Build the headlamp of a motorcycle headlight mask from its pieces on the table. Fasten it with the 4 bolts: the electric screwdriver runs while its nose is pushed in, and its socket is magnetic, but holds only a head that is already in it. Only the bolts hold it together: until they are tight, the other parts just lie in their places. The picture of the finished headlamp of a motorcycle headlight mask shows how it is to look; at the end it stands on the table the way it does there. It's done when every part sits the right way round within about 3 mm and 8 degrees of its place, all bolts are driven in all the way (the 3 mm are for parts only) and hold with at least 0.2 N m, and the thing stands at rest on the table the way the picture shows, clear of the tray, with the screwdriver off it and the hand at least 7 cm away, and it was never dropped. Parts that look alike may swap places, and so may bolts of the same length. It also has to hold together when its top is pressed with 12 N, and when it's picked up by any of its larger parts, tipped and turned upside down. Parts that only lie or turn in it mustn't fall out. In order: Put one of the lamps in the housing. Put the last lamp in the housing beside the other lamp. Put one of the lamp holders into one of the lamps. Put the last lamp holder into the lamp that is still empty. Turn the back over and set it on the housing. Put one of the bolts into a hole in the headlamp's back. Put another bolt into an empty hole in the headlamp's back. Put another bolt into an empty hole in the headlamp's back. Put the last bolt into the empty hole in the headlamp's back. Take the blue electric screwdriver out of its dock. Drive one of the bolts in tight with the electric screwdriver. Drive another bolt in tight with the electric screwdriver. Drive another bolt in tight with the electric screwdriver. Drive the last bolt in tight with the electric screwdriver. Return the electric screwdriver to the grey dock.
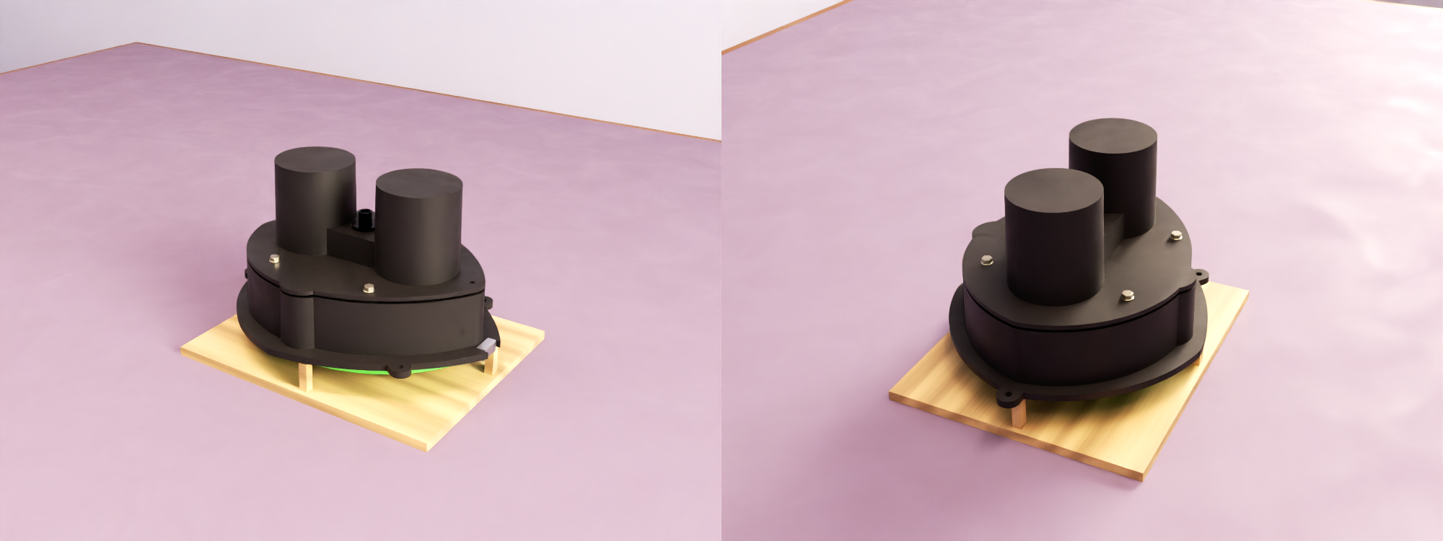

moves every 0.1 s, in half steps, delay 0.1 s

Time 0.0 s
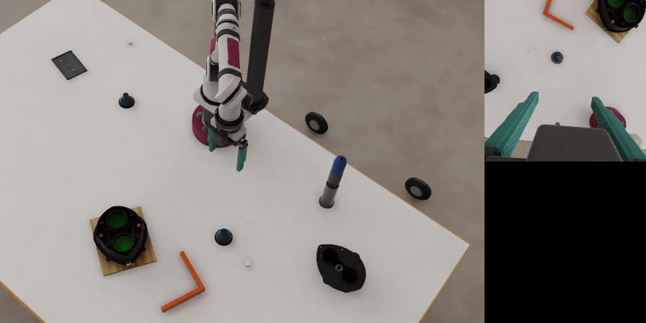C556 R515827475500600500422500563080

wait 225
R501514496
R504536488500500500490
R504564482
R504588475500500500480
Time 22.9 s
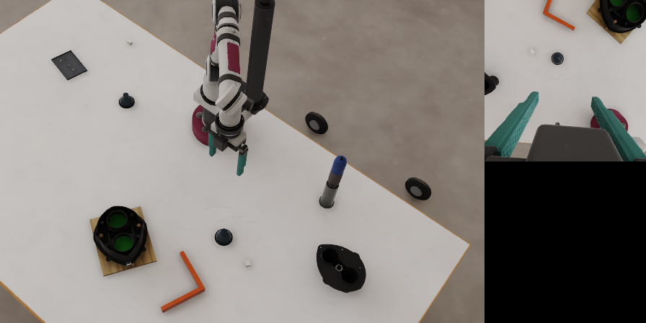C556 R515833473499600500422499562080

R503604471
R505610471498500501485
R505610473
R506610475497500499493
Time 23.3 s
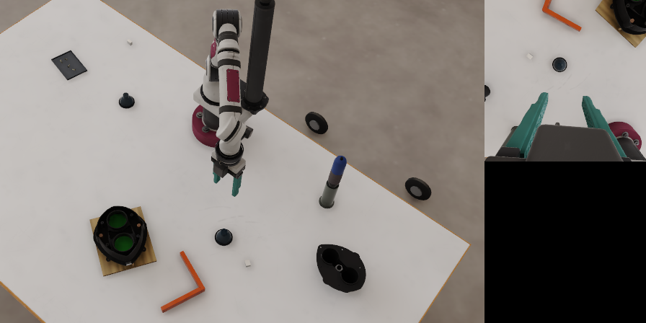C556 R516854467499600501422499562051

R505610477
R502608482
R503604484
R504598486
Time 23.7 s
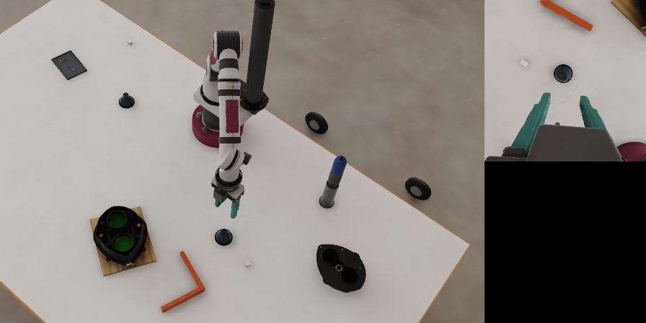C556 R517877463500600501422499562044

R503582490
R500560494
R501534496
R499514498
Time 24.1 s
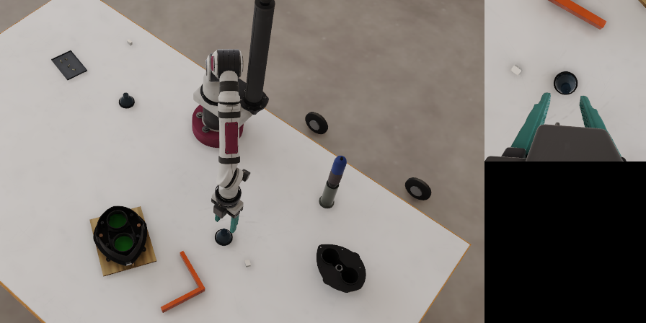C556 R517892461500600501422499562044

hold
hold
hold
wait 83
R500500500500504500494
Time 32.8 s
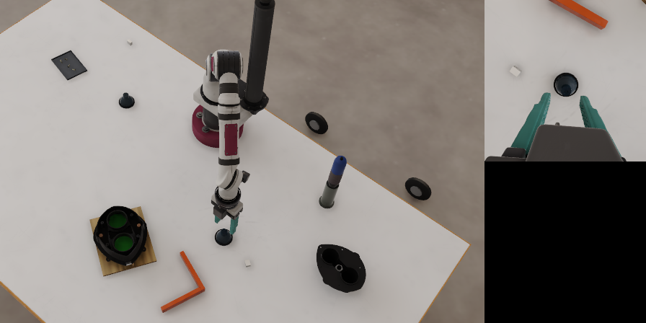C556 R517893461500600500422500562044

R502504499500518500500
R502510499500534500488
R500518500500552500500
R500524500500564500500
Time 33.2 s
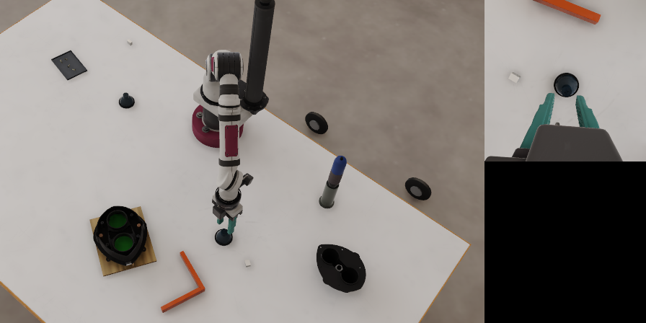C556 R517895461500600500434500575032

R501528502500566500500
R501530502500558500500
R500530500500538500500
R500526500500518500500
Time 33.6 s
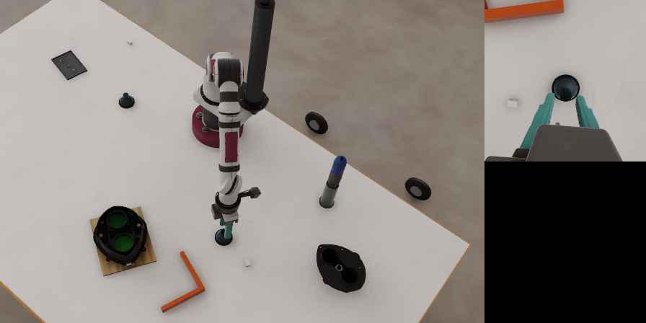C556 R517901462500600501471499596032

R501514502500506500500
hold
hold
hold
hold
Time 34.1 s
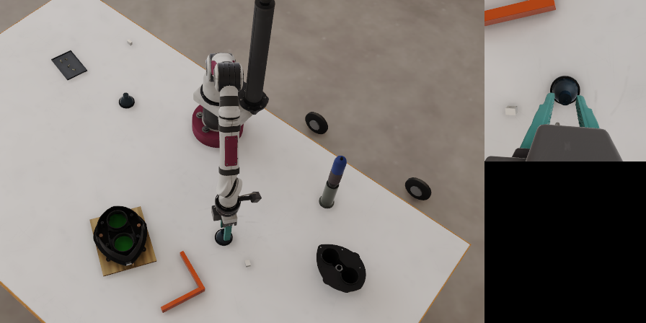C556 R517903462500600501476499597032

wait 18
R500500500500500500468
hold
hold
hold
hold
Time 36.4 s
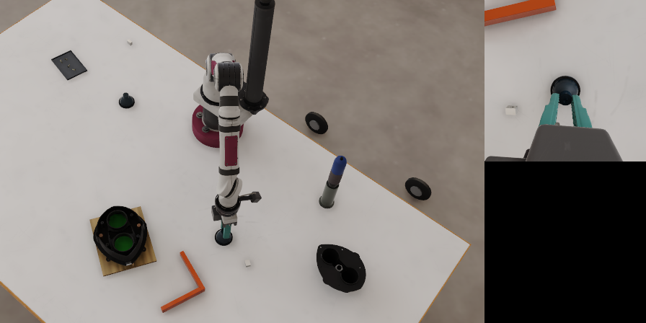C556 R517903462500600501476499597019

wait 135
R499490498
R499468496500498500500
R490444497503494501500
R475426496503488501500
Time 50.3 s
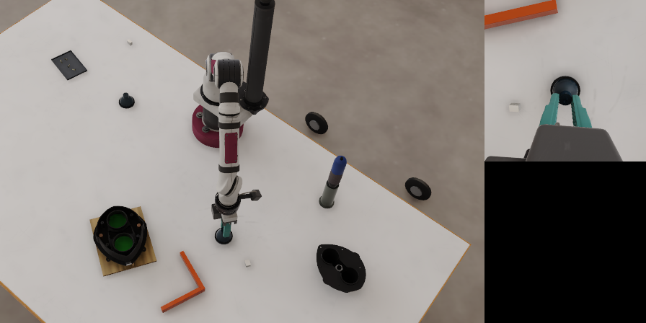C556 R517899461500600500475500597019

R455418493504482501500
R432420488507478502500
R416432483508476504500
R402446480506474504500
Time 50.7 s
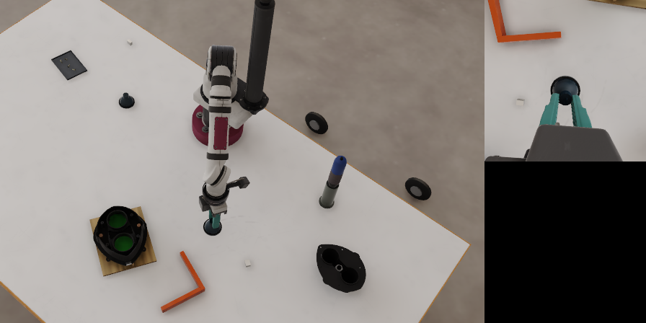C556 R506883459499600504462496593019

R395460478506472504500
R390470477506470504500
R386480479506470506500
R384490477505470507500
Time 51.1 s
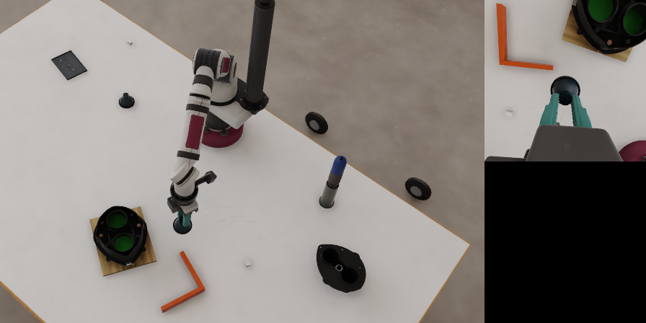C556 R485875455497600507445492583019

R383500475505470507500
R383506475505470507500
R388518476503470508500
R400532480503470508500
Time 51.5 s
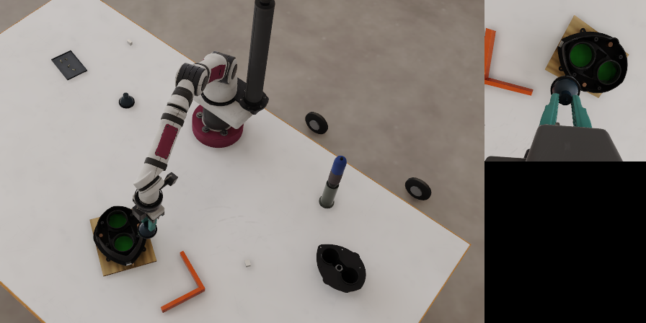C556 R462874450492599510429487569019

R423540487502474506500
R453542493502482506500
R479534495501490504500
R493518498
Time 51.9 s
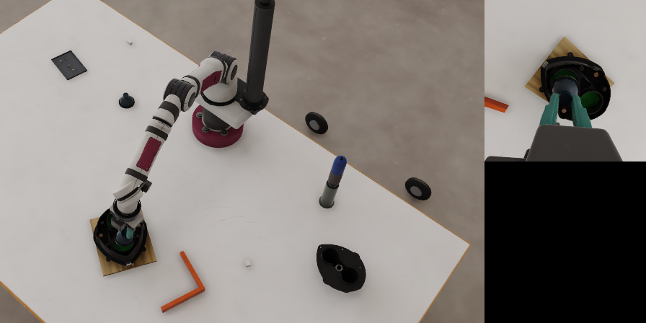C556 R449882448487599511419483557019

R497506499498498501500
hold
hold
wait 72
R498504501
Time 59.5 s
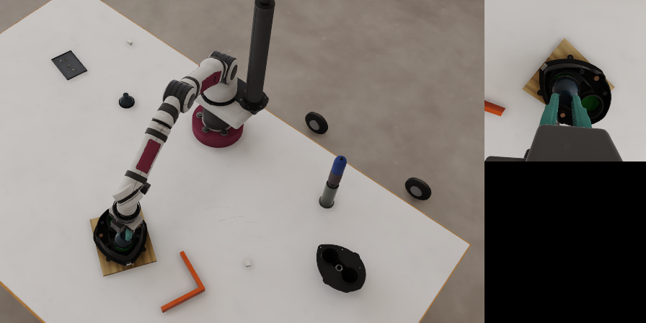C556 R448884447486599510419483556019

R496508499502502499500
R496510501
R498510501
R500508500
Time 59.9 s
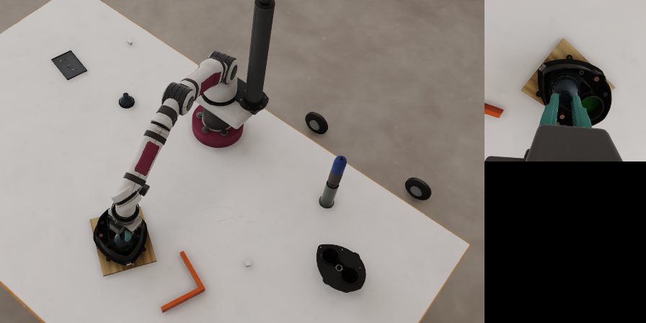C556 R447886447487599511419483556019

R499506498
R501504497
R502506499
R502506499497500499500
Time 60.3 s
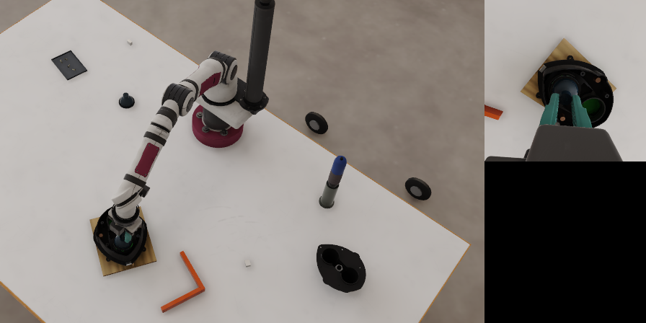C556 R448887447487599511419483556019

R501506502497500497500
R497506503495500491500
R497506503493500487500
R495508504492500488500
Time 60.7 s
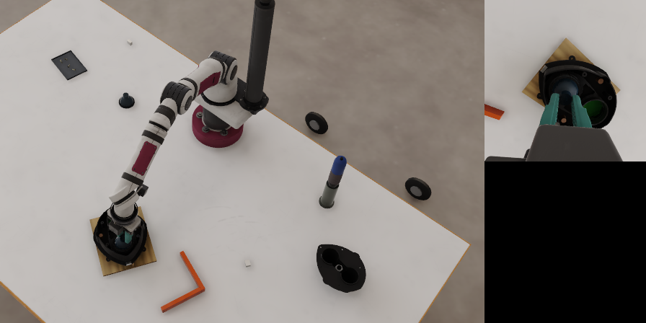C556 R447888447491599507419489557019

R495508504492500488500
R497506503494500489500
R499506503498500494500
R498506501499500498500
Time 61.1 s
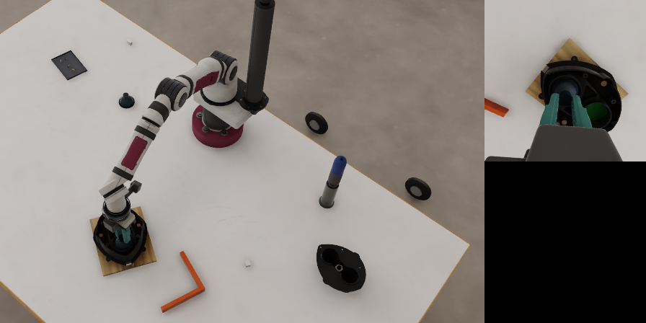C556 R447889448500600502418499557019

hold
R500500500501500502500
hold
hold
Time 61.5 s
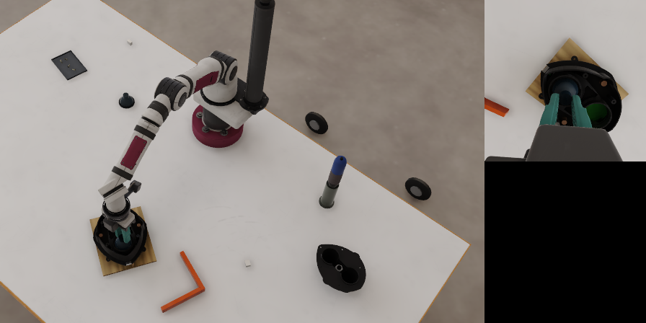C556 R447889448499600501418499557019

hold
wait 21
R500500500501500502514
R500500500503500503500
hold
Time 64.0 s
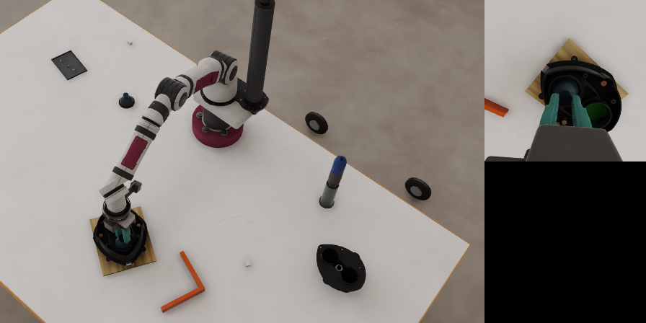C556 R447889448499600502418498557019

hold
hold
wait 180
R500498500
R501480502
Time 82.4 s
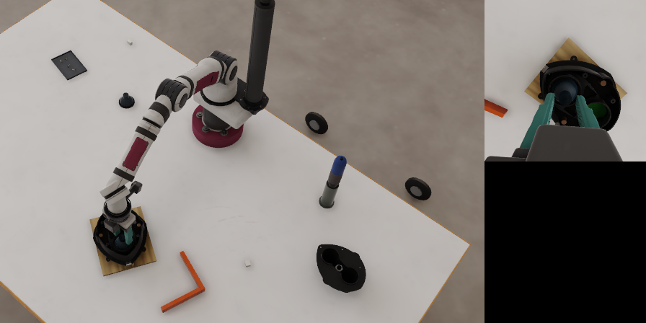C556 R447889448498600503418497557033

R501460508
R496444531500504500500
R492438556500506500500
R493444581500508500500
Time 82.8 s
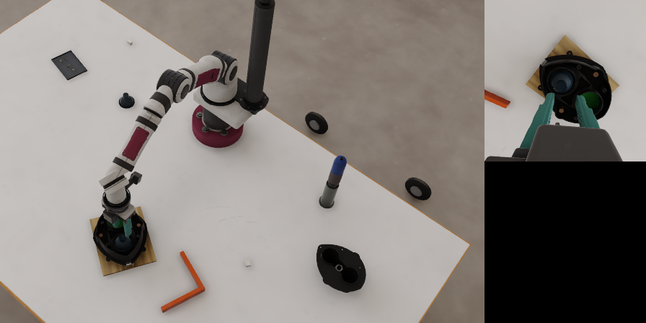C556 R446881452498600502419497558033

R492456598500508500500
R493468606502508499500
R492476609501508497505
R491480611503508497500
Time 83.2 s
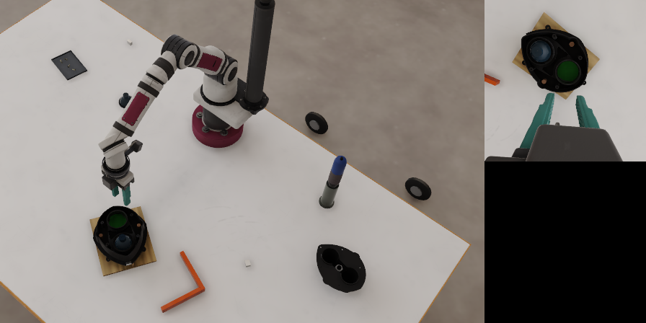C556 R445872472498600501422498563033

R489482612504506499503
R489486612504506501500
R490492610502506499500
R490496610502508499500
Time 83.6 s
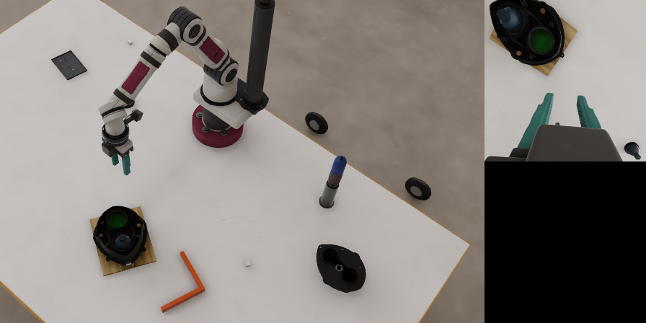C556 R442869495498600501425498566036

R489498612504508499503
R487500615504506499500
R486504615504506499504
R487506613504506501500
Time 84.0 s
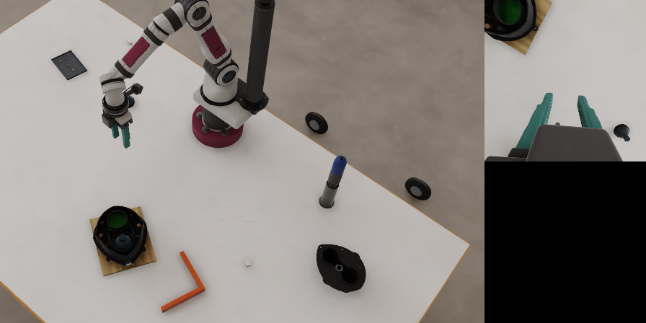C556 R440868518499600500428500570040

R486508611503506501500
R490510610503508501500
R492514609504508499500
R492518609504506499500
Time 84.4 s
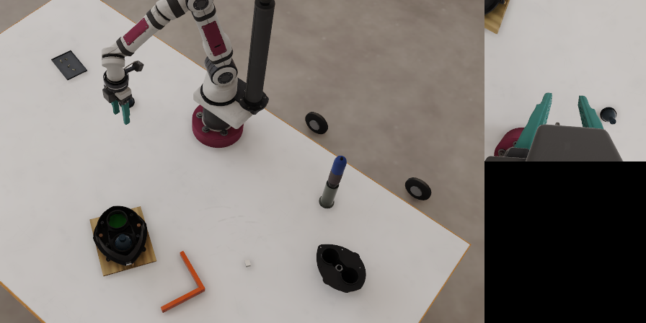C556 R438870540499600500432500573040

R490522610504506501504
R489528608504506501500
R489534606503508501500
R490542603503508501500
